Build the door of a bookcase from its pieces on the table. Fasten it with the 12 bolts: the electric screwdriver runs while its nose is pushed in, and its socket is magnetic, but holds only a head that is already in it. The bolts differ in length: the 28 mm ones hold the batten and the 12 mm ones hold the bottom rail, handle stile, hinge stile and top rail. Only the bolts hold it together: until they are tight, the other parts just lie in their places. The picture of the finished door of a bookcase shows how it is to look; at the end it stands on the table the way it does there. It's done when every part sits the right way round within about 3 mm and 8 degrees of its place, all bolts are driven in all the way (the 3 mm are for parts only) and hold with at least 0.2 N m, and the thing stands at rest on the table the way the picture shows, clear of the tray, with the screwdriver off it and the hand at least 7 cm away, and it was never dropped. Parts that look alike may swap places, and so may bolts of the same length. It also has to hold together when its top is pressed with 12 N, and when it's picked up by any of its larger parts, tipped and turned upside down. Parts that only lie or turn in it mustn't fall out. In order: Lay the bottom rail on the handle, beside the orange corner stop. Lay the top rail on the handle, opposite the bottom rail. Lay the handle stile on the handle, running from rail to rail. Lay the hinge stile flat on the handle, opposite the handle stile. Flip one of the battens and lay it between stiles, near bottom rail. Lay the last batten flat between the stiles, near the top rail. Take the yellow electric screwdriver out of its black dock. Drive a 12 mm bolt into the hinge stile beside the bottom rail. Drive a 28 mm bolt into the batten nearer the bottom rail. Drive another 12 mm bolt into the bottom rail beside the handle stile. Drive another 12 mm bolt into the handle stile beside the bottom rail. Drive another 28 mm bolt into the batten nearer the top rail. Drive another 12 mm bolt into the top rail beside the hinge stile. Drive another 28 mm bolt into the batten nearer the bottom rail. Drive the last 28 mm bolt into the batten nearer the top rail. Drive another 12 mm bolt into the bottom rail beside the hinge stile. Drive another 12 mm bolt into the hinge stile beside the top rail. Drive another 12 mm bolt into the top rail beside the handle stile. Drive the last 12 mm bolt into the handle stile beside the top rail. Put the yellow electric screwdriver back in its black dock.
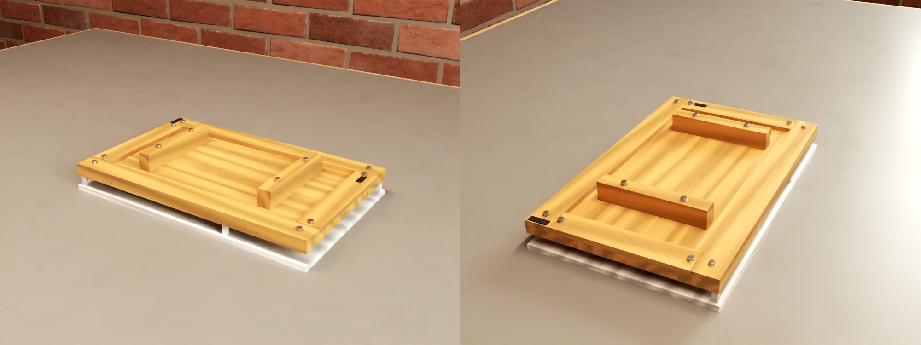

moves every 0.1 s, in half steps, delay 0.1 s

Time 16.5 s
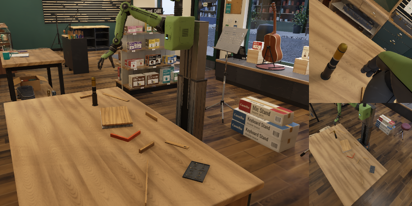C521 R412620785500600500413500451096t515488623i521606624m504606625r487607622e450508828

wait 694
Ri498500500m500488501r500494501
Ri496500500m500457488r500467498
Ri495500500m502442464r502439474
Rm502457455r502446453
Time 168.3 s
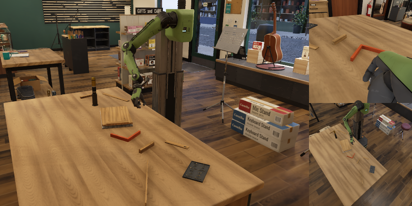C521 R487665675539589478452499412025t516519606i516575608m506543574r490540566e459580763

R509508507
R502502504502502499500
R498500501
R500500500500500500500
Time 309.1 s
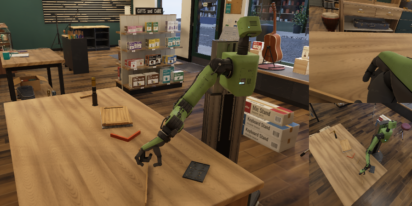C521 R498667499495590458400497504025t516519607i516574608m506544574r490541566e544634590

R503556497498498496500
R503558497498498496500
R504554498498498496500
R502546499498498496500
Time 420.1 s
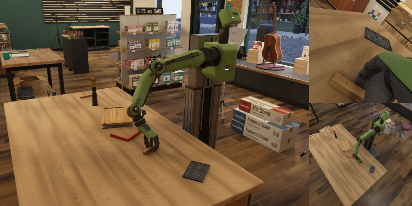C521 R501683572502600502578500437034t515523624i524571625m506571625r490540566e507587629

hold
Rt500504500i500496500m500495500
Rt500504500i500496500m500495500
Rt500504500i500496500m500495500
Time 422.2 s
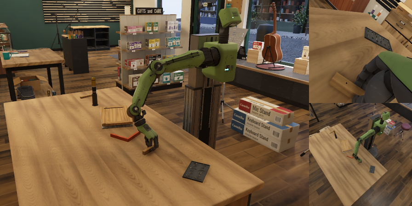C521 R501683572502600502578500437011t515534624i523560625m507560626r490542558e507587629

Rr500501499
Rm499493497r500501499
hold
hold
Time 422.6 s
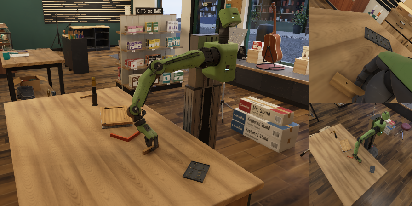C521 R501683572502600502578500437011t515534624i523560625m506559626r490543556e507587629

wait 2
R500498500
R500494500502498499500
R500486500503498497500
R499478498504496494500
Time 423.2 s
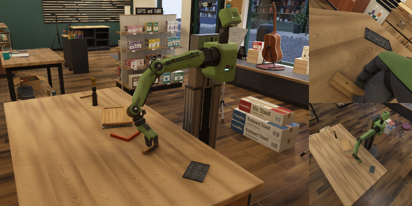C521 R501682572502600503578500438011t515534624i523560625m506559626r490543556e507587629

R499470498505496491500
R500462500507494491500
R497454499506492489500
R493446499504492490500t500512497
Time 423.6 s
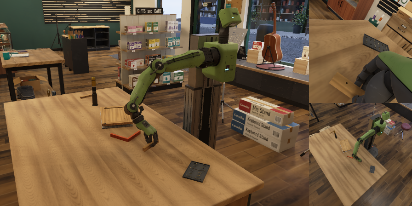C521 R501675572508599507580497441011t515534624i523560625m506559626r490543556e508586627

R477442496499496492500
R457444496494500496500
R450454499491502499500t500513496i500495499
R456468499490504502500
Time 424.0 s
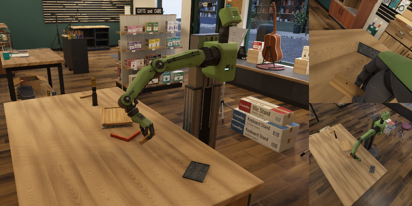C521 R494664571513599505581493443011t515533625i523560625m506559626r490543556e509584626

R473482498
R489492500i499495498
hold
hold
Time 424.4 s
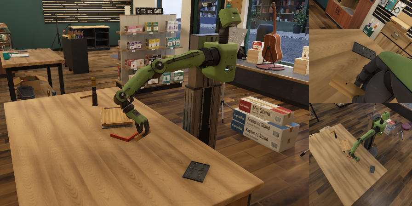C521 R489660571512599502581491442011t515533624i524560625m506559626r490543556e509586626

hold
hold
B506500500
B520500500
B534500500
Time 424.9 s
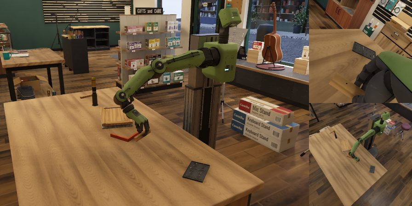C521 R490660571512599501581491442011t515533624i524560625m506559626r490543556e509586626

B539500500
B532500500
B517500500
R492498512 B505500494
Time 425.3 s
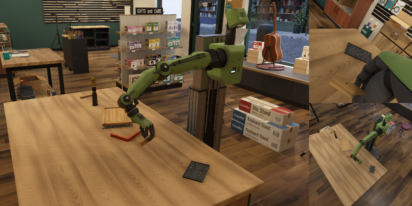C521 R497661557512599502581492442011t515533624i524560625m506559626r490543556e515586613

R483498522497502499500 B499500483
R468500533499506498500 B499500469
R457500542500510500500 B500500457
R451500550500512500500 B500500447
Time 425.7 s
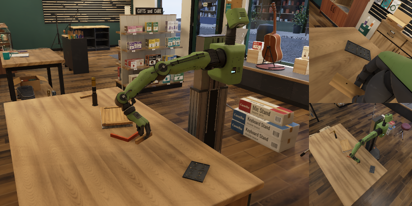C521 R489661566512599501577491437011t515533624i524560625m506559626r490543556e512587619

R457500554500512500500 B500500437
R466498553500510500500 B500500429
R474498547500508500500 B500500424
R483500537500506500500 B500500421
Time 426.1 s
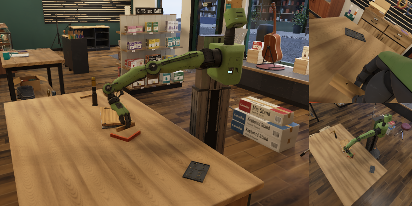C521 R462661602512599498558491419011t515533624i524560625m506559626r490543556e501591643

R491500525500504500500 B500500421
R495498515 B500500421
R501498502 B500500426
R502500488 B500500431
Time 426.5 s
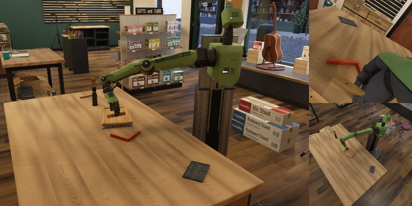C521 R445661646511599494536491407011t515533624i524560625m506559626r490543556e494593674

R504500472501496502500 B500500440
R505498459501494502500 B500500450
R507498448500492500500 B500500462
R507500439500490500500 B500500474
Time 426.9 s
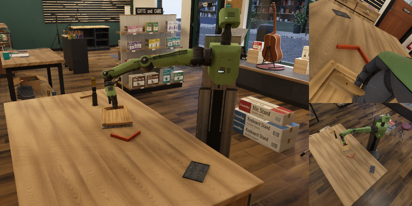C521 R440661674510599493521491403011t515533624i524560625m506559626r490543556e493591695

R507500432500488500500 B500500487
R507498428500488500500
R508498436500490500500
R506498456500494500500
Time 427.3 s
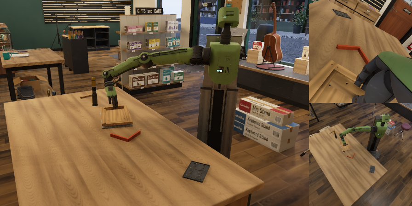C521 R441661669510599493523491403011t515533624i524560625m506559626r490543556e492587697

R504500479
R501500491500498500500
hold
hold
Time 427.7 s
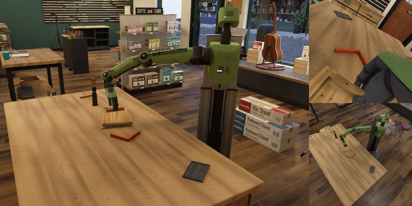C521 R442661663510599494526491404011t515533624i524560625m506559626r490543556e491585694

hold
hold
hold
R500500500500500500500
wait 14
Rt501513496
hold
hold
hold
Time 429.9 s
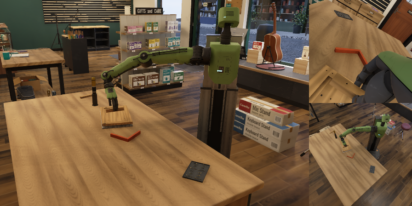C521 R442661662509599494526491404011t515533624i524560625m506559626r490543556e491585694

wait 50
R502500499
R504516498503500501500
R508534499504502505500
R511548500506502508500
R511552500506502510500
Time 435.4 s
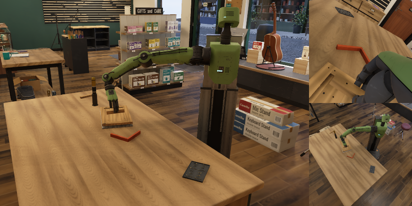C521 R443665662508600496526494404011t515533624i524560625m506559626r490543556e491585695

R508544499506502510500
R504534500506502508500
R503518501503500507500
R500508500
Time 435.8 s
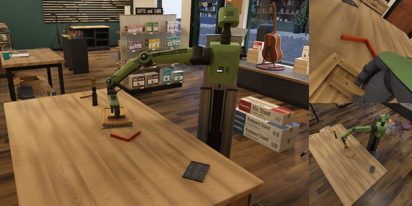C521 R444674663501600500525500403011t515533624i524560625m506559626r490543556e492586696

R500500500
hold
hold
hold
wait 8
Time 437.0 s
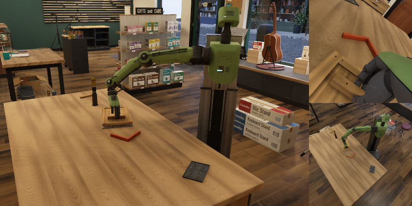C521 R444674663500600500525500403011t515533624i524560625m506559626r490543556e492585696

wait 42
R499502498
hold
R500502500503500501500
R500500500
R502502499
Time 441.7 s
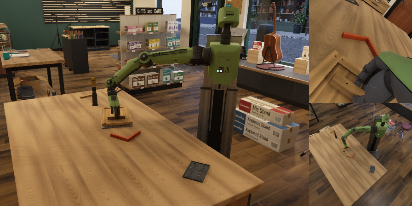C521 R444675662500600500525500403011t515533624i524560625m506559626r490543556e492586696

hold
R501502502
R501502502501500502500
R500502500
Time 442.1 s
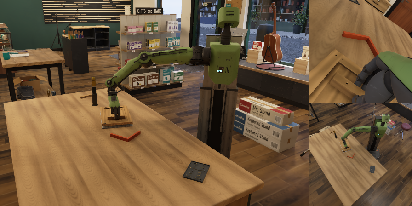C521 R444675662499600501525501403011t515533624i524560625m506559626r490543556e492586696

R502502499t500513496
hold
R500502500
hold
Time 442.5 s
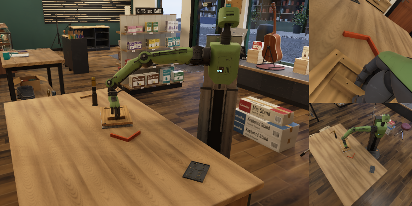C521 R444675663499600501525501403011t515533624i524560625m506559626r490543556e492586696

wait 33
Ri499496499
hold
hold
hold
hold
Rm500494497
hold
hold
hold
hold
hold
hold
hold
hold
hold
hold
hold
hold
hold
Rt500507498i500497499m500496499
Rt500501500i500499500m500499500
Rt500499500i500501500m500501500
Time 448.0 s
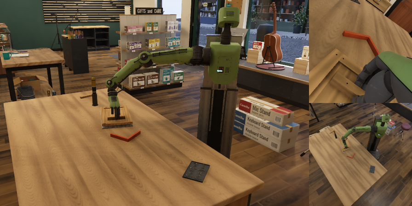C521 R444675663499600501525502403011t515533624i523560625m506560626r490543556e492586696

Rt500498500i500503500m500503500
Rt500497500i500504500m500504500
Rt500493500i500507500m500508500r500499502
Rt500491499i500508500m500509499r500499505
